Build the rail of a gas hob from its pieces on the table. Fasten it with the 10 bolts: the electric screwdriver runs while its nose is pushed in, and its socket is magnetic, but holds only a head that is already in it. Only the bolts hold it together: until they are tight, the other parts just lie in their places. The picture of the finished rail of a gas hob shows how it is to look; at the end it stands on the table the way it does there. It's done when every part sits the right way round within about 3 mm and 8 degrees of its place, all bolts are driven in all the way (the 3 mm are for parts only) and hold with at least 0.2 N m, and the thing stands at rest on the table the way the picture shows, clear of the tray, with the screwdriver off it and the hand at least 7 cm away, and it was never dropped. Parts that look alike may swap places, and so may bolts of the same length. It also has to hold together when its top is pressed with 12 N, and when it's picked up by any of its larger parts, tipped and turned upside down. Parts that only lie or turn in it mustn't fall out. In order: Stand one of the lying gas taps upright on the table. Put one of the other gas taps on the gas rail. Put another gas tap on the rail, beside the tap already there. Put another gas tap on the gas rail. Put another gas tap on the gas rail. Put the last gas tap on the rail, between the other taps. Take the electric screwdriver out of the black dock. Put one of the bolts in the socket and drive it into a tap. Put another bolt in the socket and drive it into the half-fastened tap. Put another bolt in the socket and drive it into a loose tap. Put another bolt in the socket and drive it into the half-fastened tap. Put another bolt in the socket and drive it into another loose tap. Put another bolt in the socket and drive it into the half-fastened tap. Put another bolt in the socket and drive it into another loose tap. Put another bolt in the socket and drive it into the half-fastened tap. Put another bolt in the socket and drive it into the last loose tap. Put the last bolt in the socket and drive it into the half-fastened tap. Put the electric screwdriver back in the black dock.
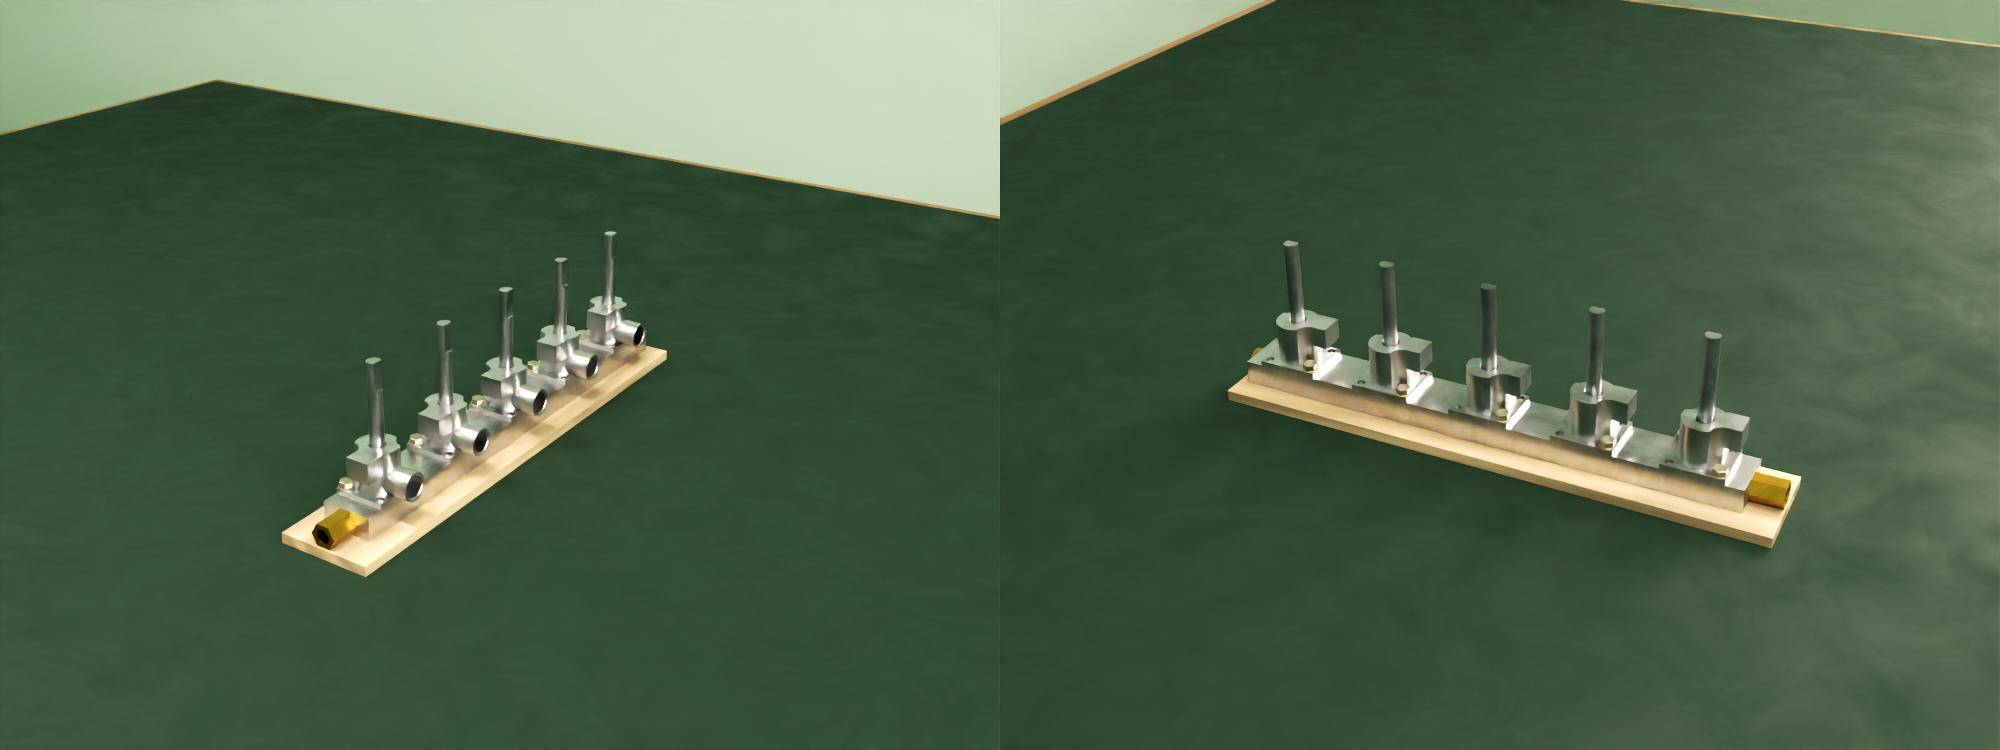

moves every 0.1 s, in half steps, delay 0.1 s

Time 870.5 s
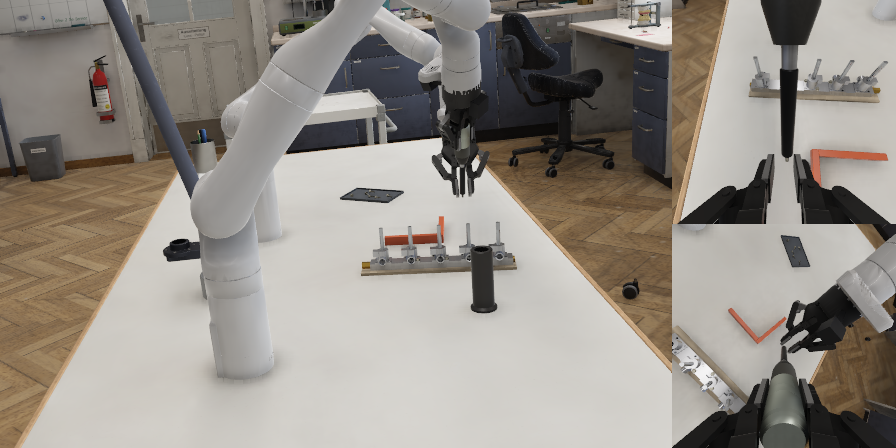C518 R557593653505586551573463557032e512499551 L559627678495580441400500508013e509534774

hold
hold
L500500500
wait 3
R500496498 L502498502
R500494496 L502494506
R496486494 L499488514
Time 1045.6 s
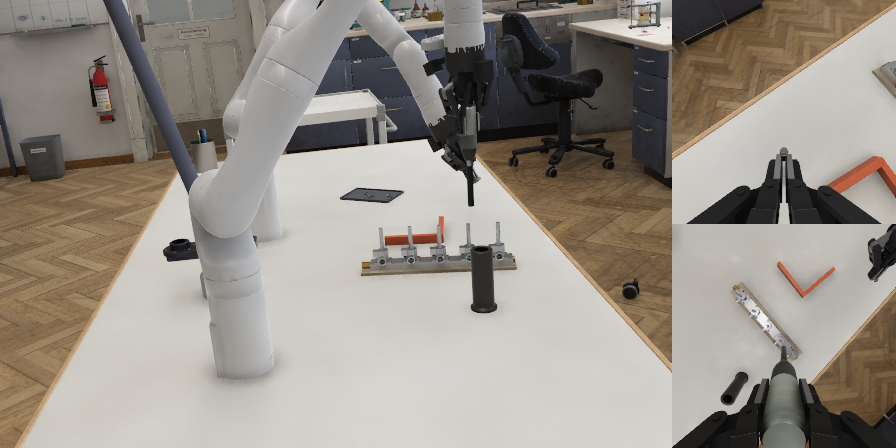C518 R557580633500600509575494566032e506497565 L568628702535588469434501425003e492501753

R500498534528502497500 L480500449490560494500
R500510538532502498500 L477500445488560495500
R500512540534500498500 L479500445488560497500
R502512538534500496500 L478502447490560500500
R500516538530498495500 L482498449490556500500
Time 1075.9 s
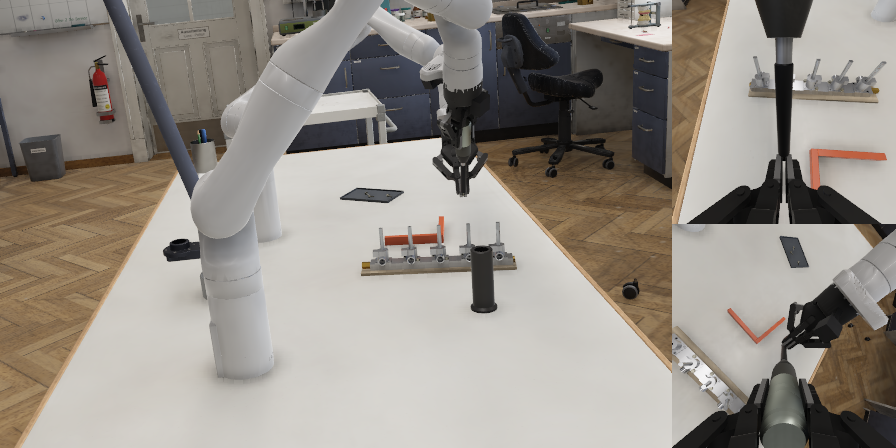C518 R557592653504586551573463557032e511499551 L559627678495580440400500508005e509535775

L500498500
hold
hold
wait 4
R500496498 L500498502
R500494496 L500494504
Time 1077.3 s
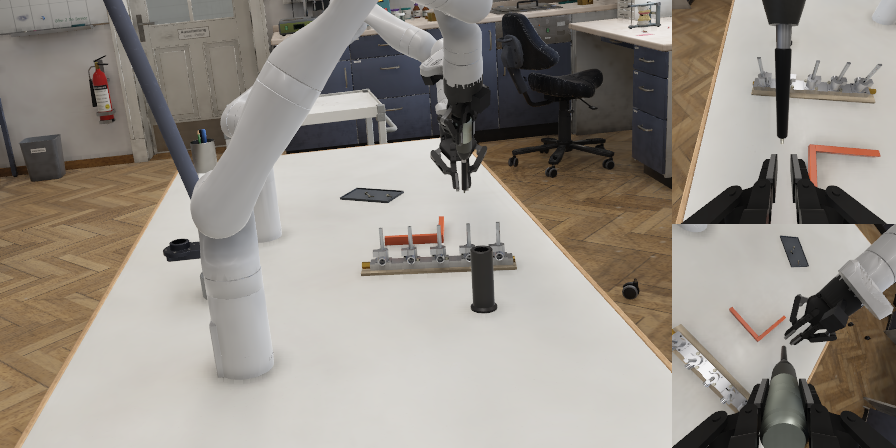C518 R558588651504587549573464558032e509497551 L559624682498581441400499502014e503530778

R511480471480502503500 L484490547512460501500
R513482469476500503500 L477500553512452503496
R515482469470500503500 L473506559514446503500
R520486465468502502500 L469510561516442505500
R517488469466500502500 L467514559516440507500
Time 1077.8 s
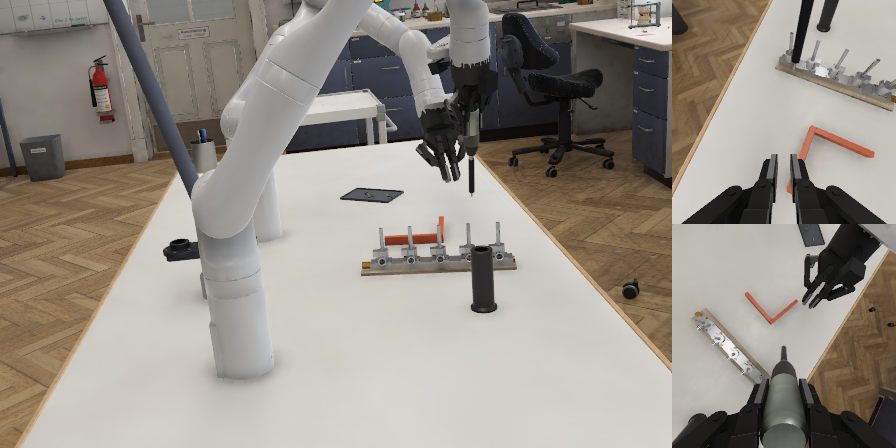C518 R561583642502596529575479563032e510499560 L553623695518587454408499461010e484507769

R519496469468498502500 L467514559516440509500
R515506475472498503500 L467512557514440511500
R513520479476498501500 L469510559513440513500
R509532486482498501500 L467512559511440513500
R506544490488498499500 L469512557511440515500
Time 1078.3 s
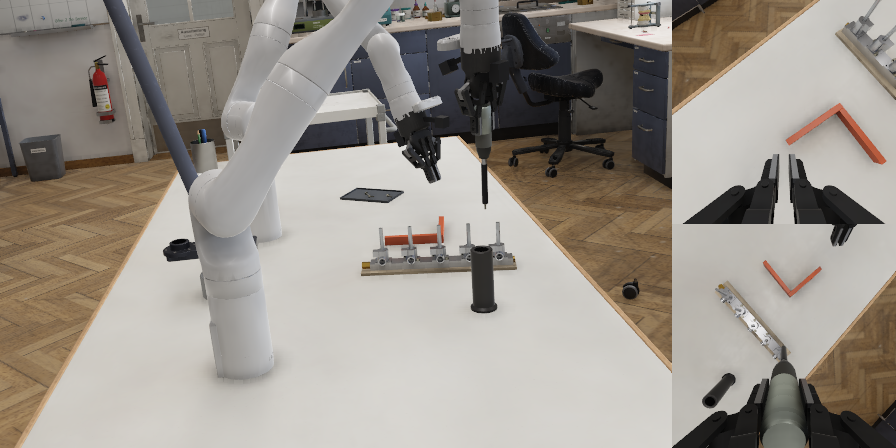C518 R565585635500600504574497567032e514505573 L545627711528594479442499418010e476490746

R502552492492500500500 L469514557509442516500
R498552498 L469512555507442516500
R500546500 L465512554505440516500
R502536500 L465512554505440518500
R502526498 L469512555503440518500
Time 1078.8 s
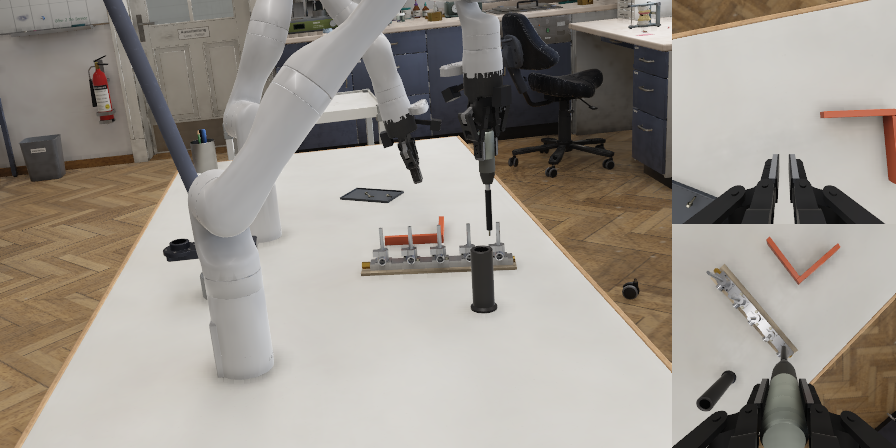C518 R566598634500600499574500567032e517508574 L536630726520598497494498400010e477486731

R500516500 L471510555499442518500
R502508502 L467512557497442518500
R500502502 L467512559495440518500e517510519
L467512555493440518500
L467512555491442516500
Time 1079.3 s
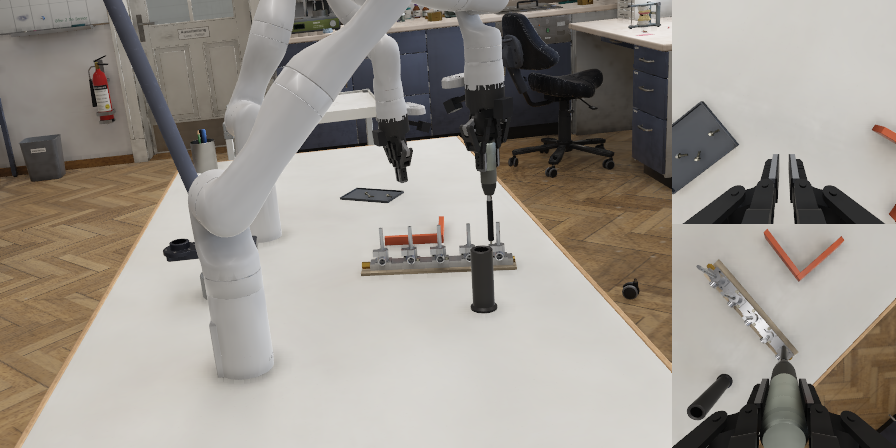C518 R566601634500600500574500567032e517508574 L528633741504600501548499412010e481488733

R500498500 L465510554489442514500
L467510555489440514500
L469512553487440511500
L470516551486442509500
L472512551486442507500
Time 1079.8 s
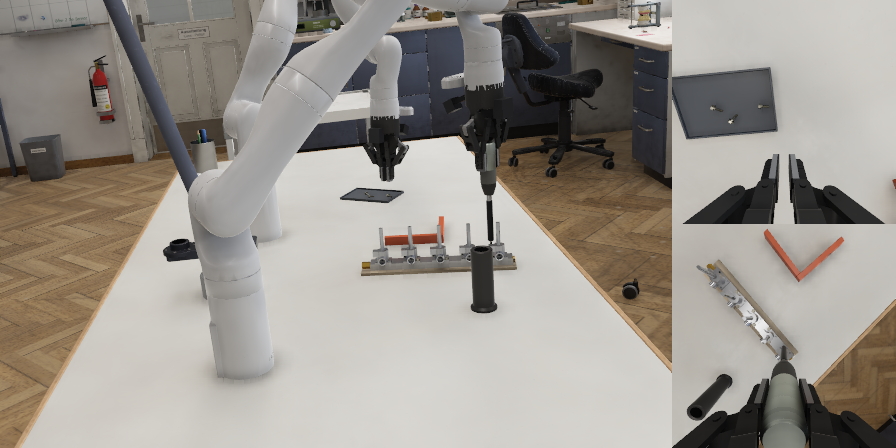C518 R566601634500600500574500567032e517508574 L519636755495599490587499450010e483492743

L474510549484442505500
L469510553484440503500
L468512551482442503500
L470510547484446501500
L476510543486452499500
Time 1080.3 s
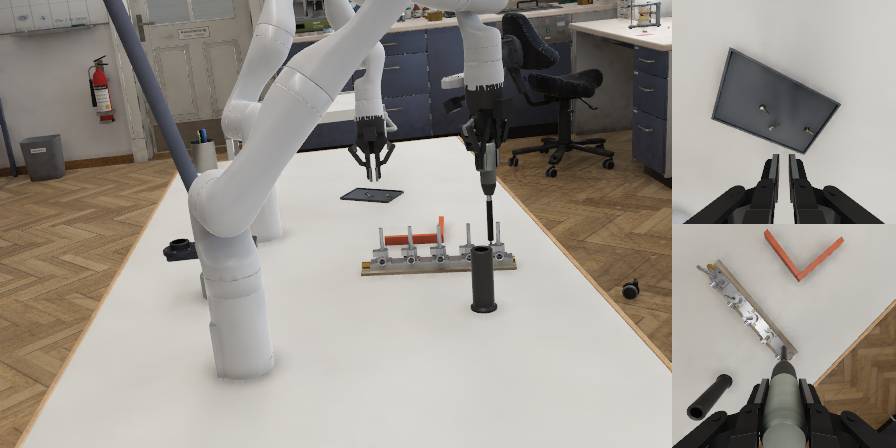C518 R566601634500600500574500567032e517508574 L511639768501596473600500502010e480497758

L480508537488462497500
L487506525492472498500
L491504518496482498500
L496504508498490500500
L496502504498496500500
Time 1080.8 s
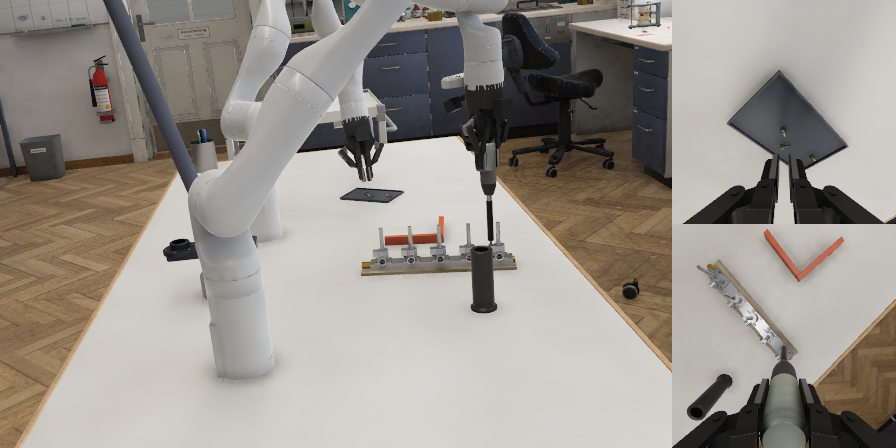C518 R566601634500600500574500567032e517508574 L507640775510594468596500529010e476500765

hold
hold
hold
hold
hold
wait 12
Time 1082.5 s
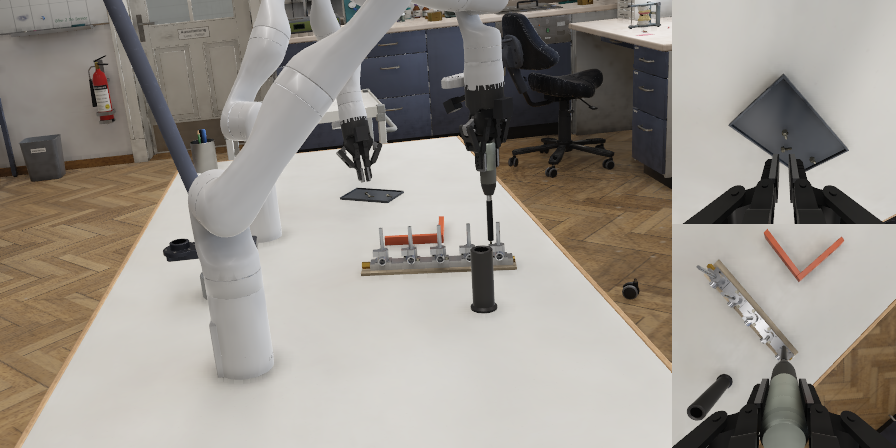C518 R566601634500600500574500567032e517508574 L507641775511594467595500530010e476500765

hold
hold
hold
hold
hold
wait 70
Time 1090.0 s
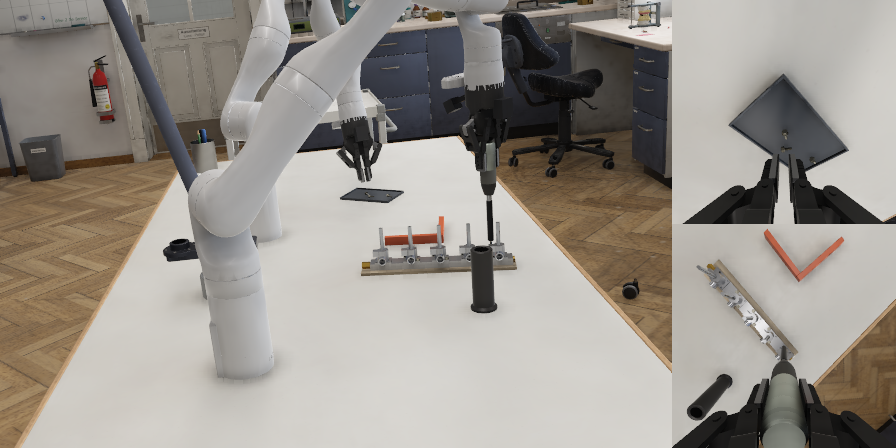C518 R566601634500600500574500567032e517508574 L507641775511594467595500530010e476500765

hold
hold
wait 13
R500500500 L500502500
R500506498 L502510498
R502512498 L502518494500498500500
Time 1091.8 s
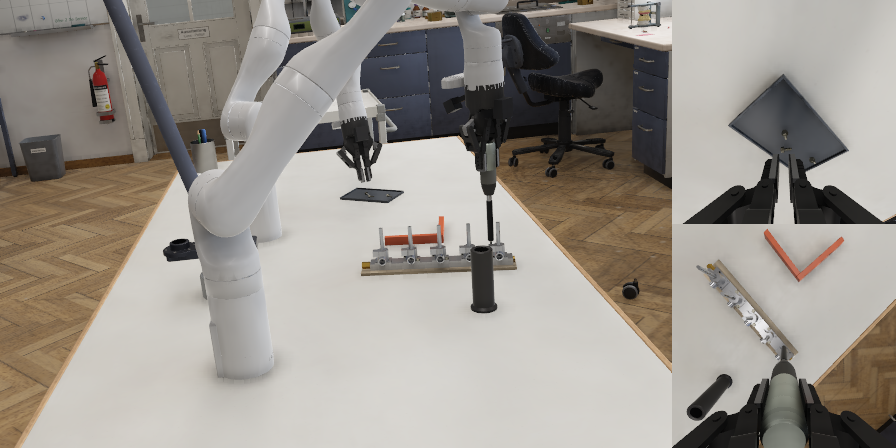C518 R566602634500600500574500567032e517509574 L507641776511594467595500530010e476500765

R502512498 L504530492
R502510498 L506536494502496500500
R500506500 L502534494
R500506500 L502522498
L500514500
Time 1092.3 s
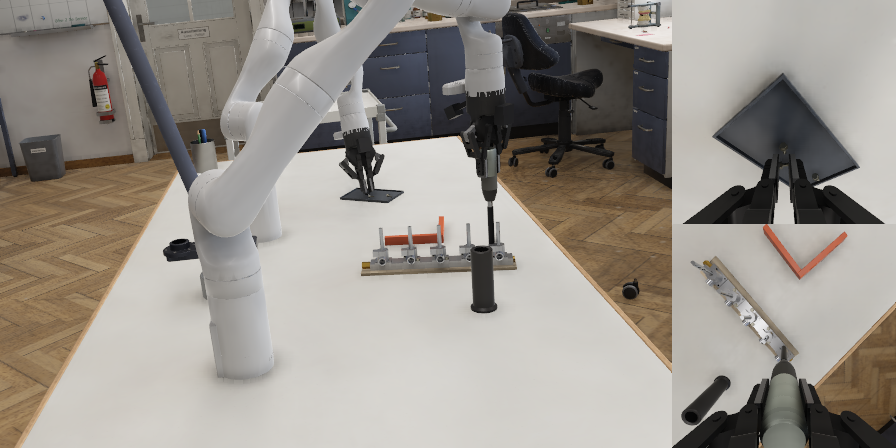C518 R566605634500600500574500567032e518509574 L508649774511594468595500532010e479504769

R500502500 L500508500500500500490
R500502500
hold
R500502500
R500502500
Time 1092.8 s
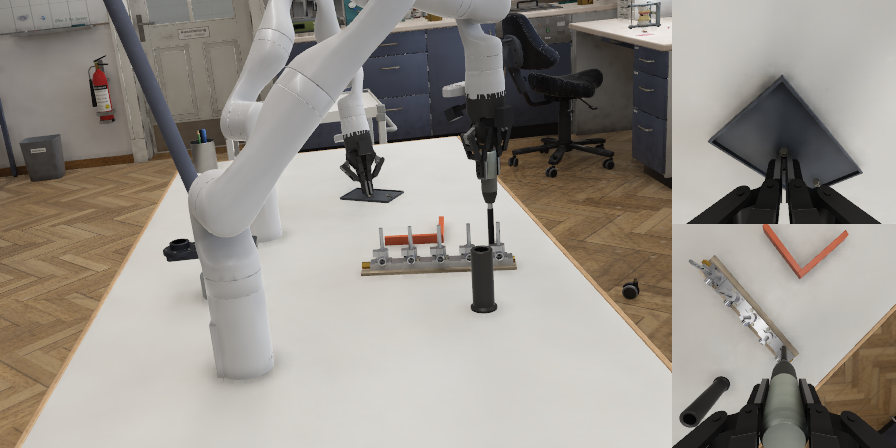C518 R566605634500600500574500567032e518509574 L508650774511594468595500532003e479505770

hold
R500502500
hold
L500500500
L500494500
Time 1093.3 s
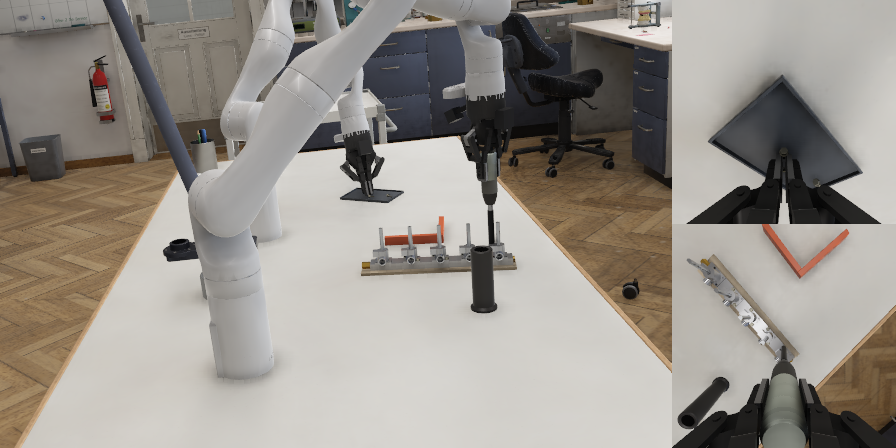C518 R566606634500600500574500567032e518510574 L508650774511594468595500532003e479504770

L500482500
L500464500
L500456500
L502462500
L500474500
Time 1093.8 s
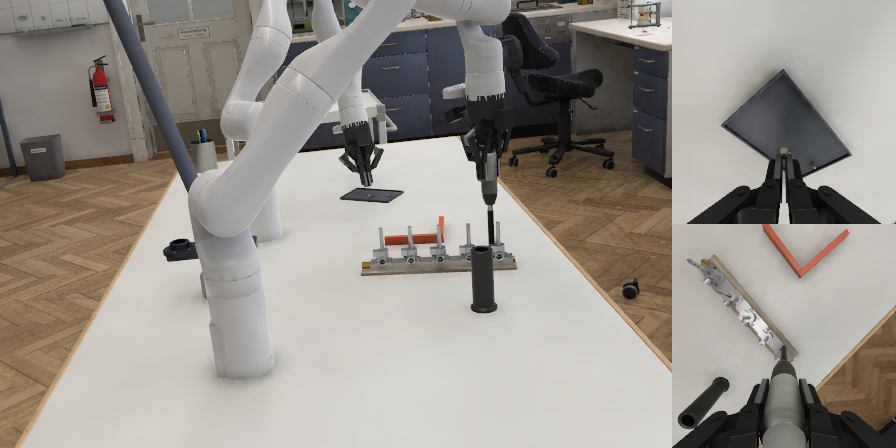C518 R566606634500600500574500567032e518510574 L508642774511594468595499532003e477500764

L500488500
hold
hold
hold
Re494496506 Le523502485
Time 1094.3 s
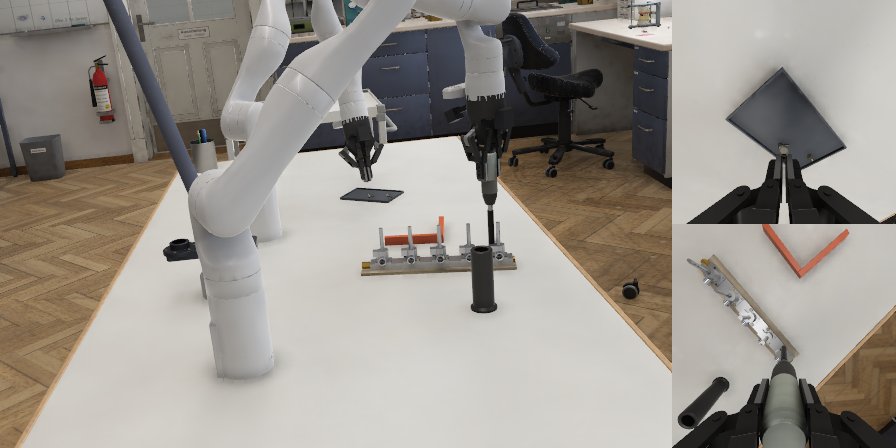C518 R566606634500600500574500567032e518510574 L508640774511594468595500532003e476499763

hold
hold
hold
L500500500
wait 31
R500500500
R500504500
R500510500
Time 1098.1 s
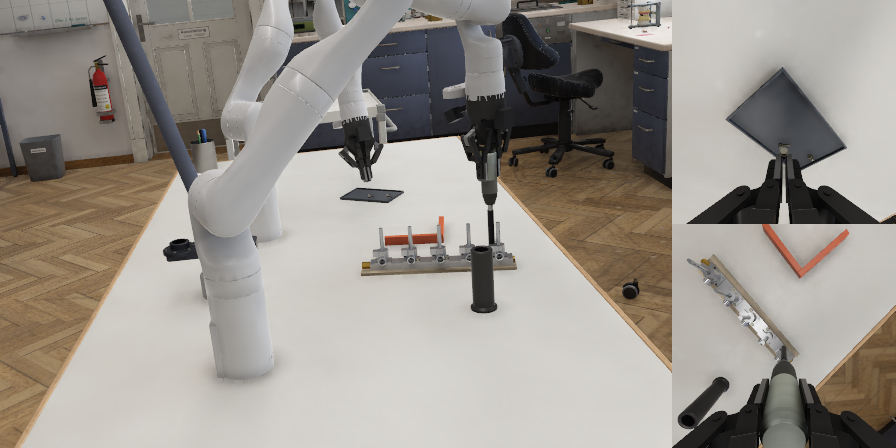C518 R566606634500600500574500567032e518509575 L508640774511594468595500532003e479499761

R500514500
R500516500
R500516500
R500514500
hold
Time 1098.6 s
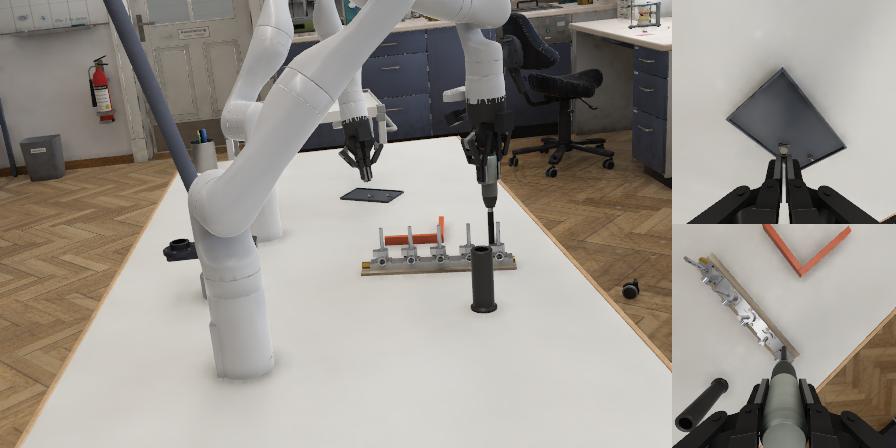C518 R566608634500600499574500567032e518510575 L508640774511594468595500532003e479499761

hold
hold
R500514500
hold
hold
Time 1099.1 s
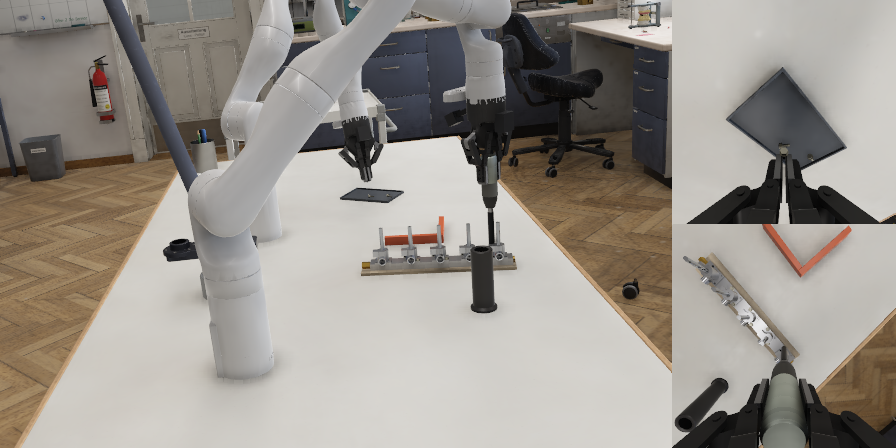C518 R566608634500600499574500567032e518510575 L508640774511594468595500532003e479499761

R500514500
hold
hold
R498514500
hold
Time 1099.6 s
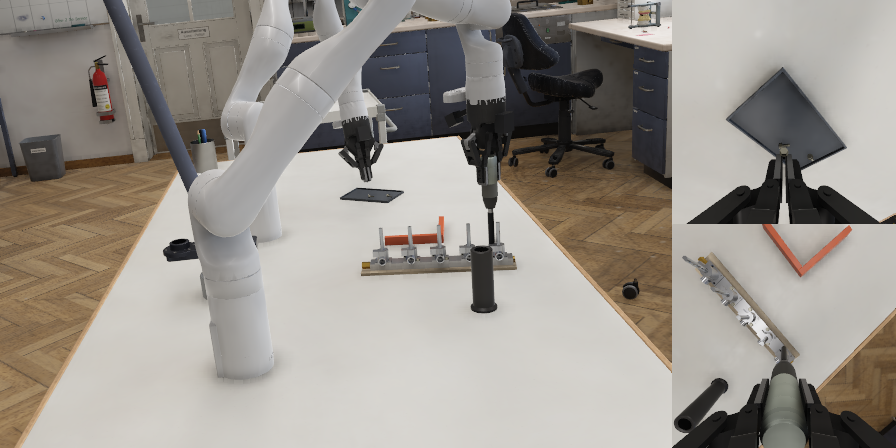C518 R566608634500600499574500567032e518510575 L508640774511594468595500532003e479499761

R500514500
hold
hold
R500514500
hold
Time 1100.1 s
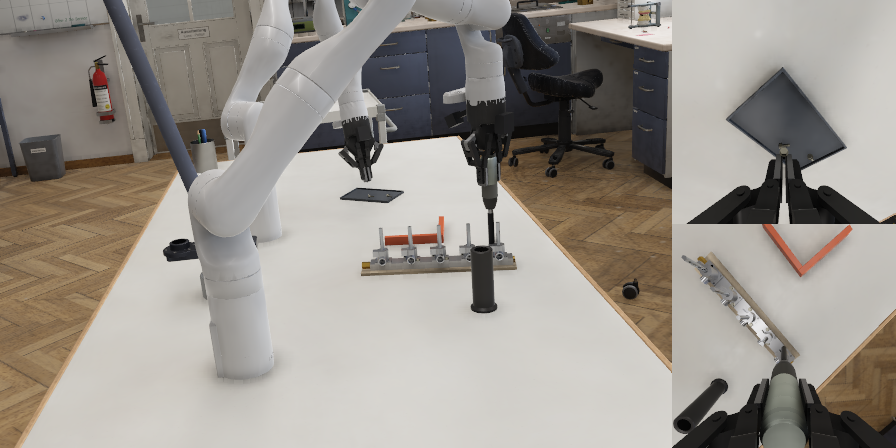C518 R566609634500600499574500567032e518510575 L508640774511594468595500532003e479499761

R500516500
hold
hold
hold
R500516500
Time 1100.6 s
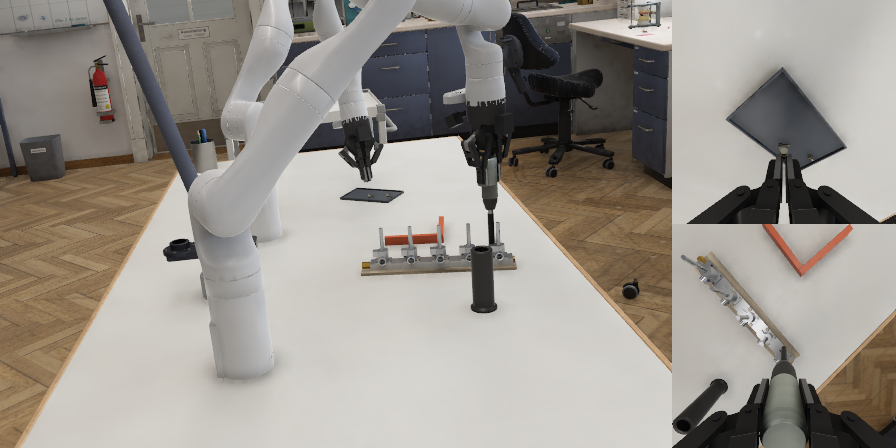C518 R566609634500600499574500567032e518510575 L508640774511594468595500532003e479499761

hold
hold
R498516500
hold
R500516500
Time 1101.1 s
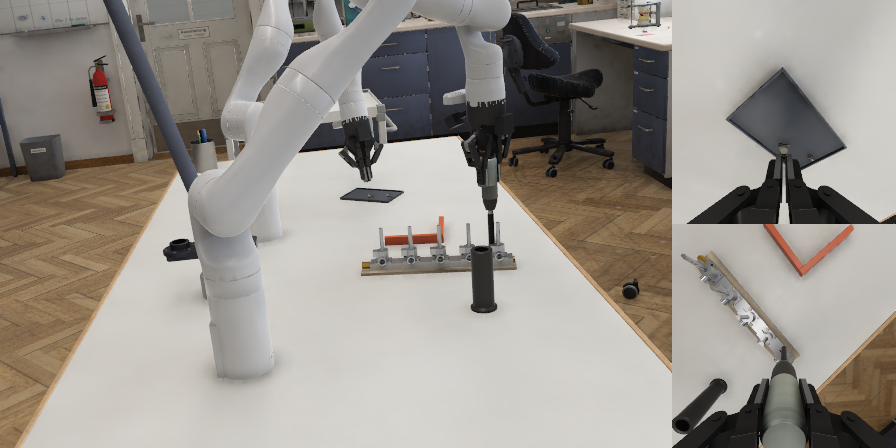C518 R566609634500600499574500568032e518510575 L508640774511594468595500532003e479499761

hold
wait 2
R500518500
hold
R500516500
hold
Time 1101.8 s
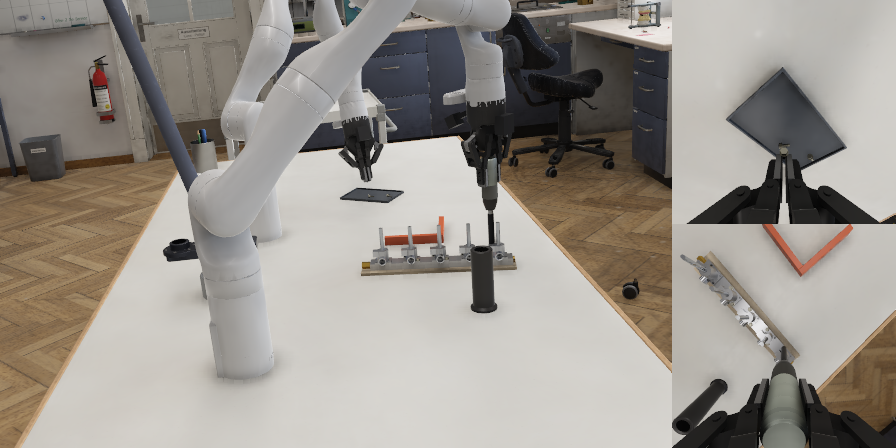C518 R566609634500600499574500567032e518510575 L508640774511594468595500532003e479499761

hold
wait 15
R500514500
R500498500
R500482500
R498480500
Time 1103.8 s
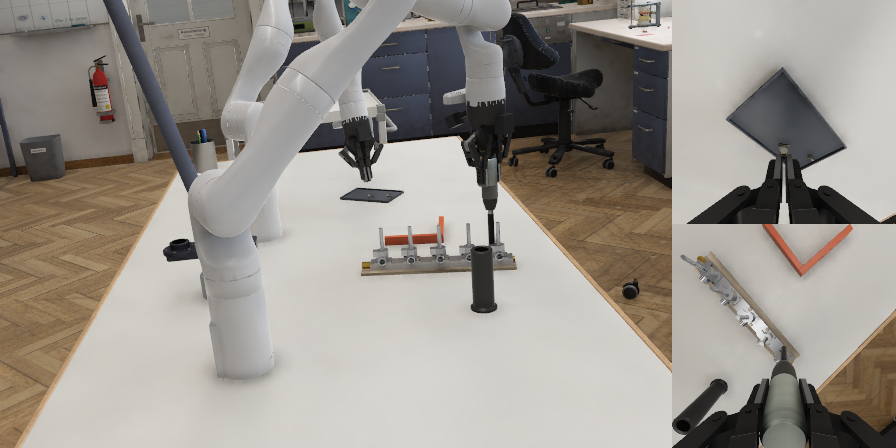C518 R566608634500600499574500567032e518510575 L508640774511594468595500532003e479499761

hold
hold
hold
hold
hold
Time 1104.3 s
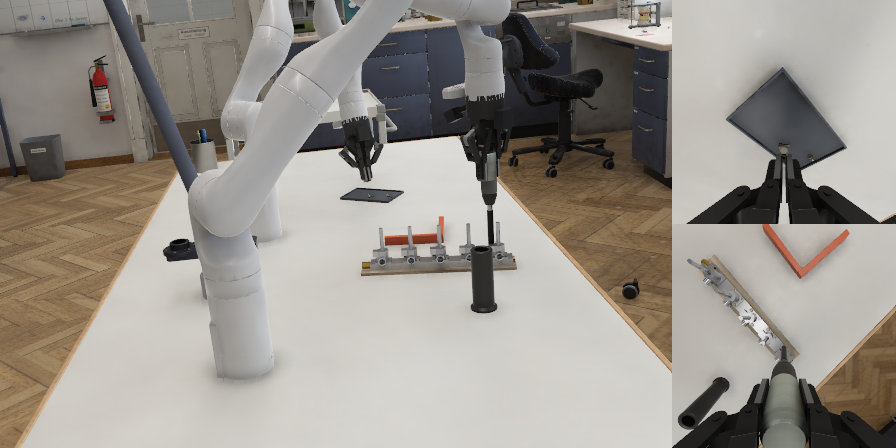C518 R566606634500600500574500567032e517509575 L508640774511594468595500532003e479499761

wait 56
L502500498500502500500
L504500494500506500500
L507498488502514500500
L511496478506522500500
L515494469508532502500
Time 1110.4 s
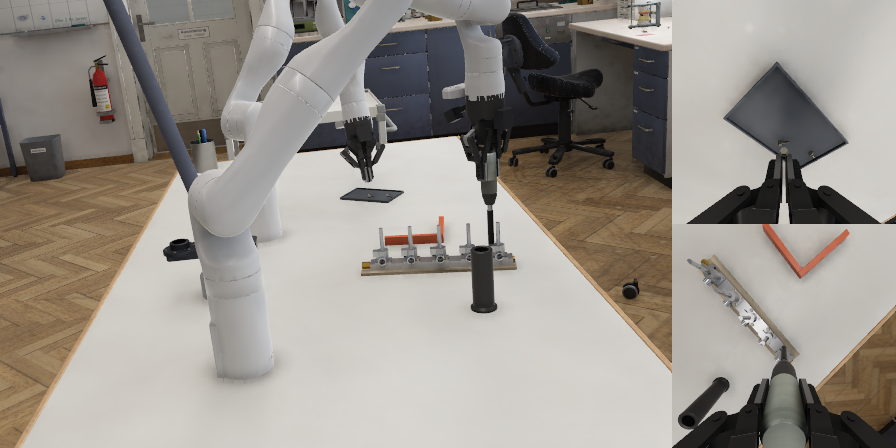C518 R566606634500600500574500567032e517509575 L510640772508595469597499523003e481498760

L520494459510542502500
L522494455512550501500
L524492451514556501500
L529492447514558499500
L531490441514560497500
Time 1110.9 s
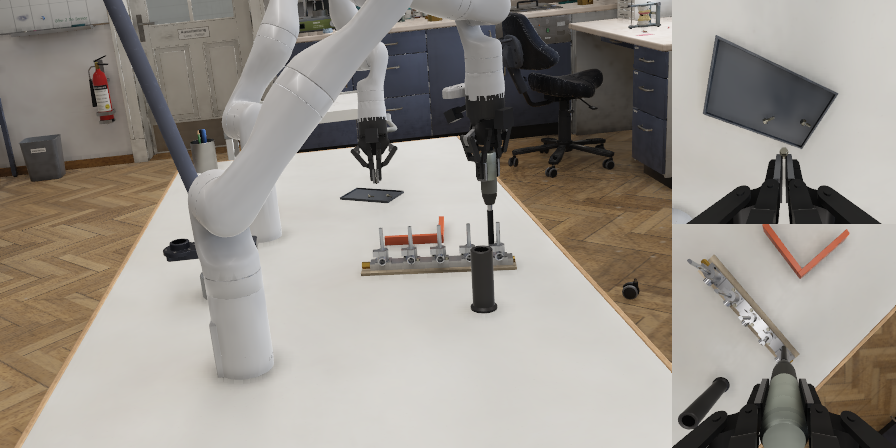C518 R566606634500600500574500567032e517509575 L516638760496598478597499477003e486495747

L529492441512560495500
L531488443512560495500
L531488447512558493500
L531488443510560490500
L533490445508558490500
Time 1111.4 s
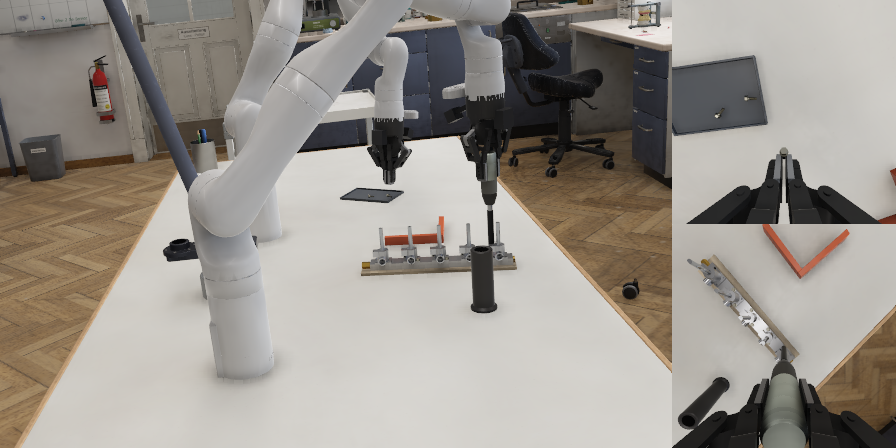C518 R566606634500600500574500567032e517509575 L524635745494600493571499429003e487491734

L533492445508558490500
R500496500 L533494445507558488500
R500492500 L533492445507560486500
R500482500 L533492445505560486500
R500470502 L535490444503558486500
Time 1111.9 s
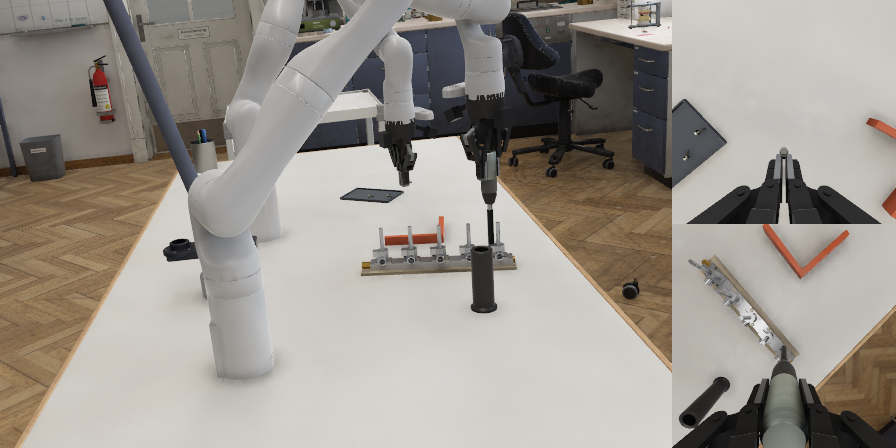C518 R566605634500600500574500567032e517509575 L533633730503600501523500403003e485489726

R500456504 L531494443501558486500
R500440502 L527494443499560486500
R502430502 L527494443497560486500
R500424504502500500500 L529492441495558486500
R496430506506500500500 L529492439495558488500
